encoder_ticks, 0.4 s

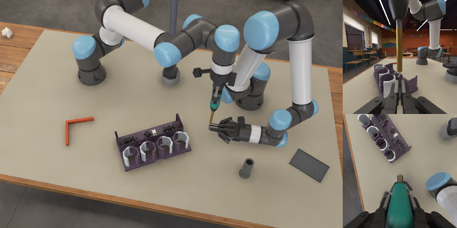R joints 55 33 47 81 90 -30, 361 247 1110, 0 1 -100, -100 9 0, 36. L joints -41 13 139 61 41 -1, 359 263 893, 0 -100 1, -100 0 0, 4. Camera 1122 219 2011, -58 -11 -81, -19 98 0
2675,2421,2584,2965,3070,1708,36,1581,2200,3626,2743,2513,2039,4

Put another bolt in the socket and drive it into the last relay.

2674,2417,2586,2963,3070,1706,26,1573,2201,3624,2742,2521,2039,10
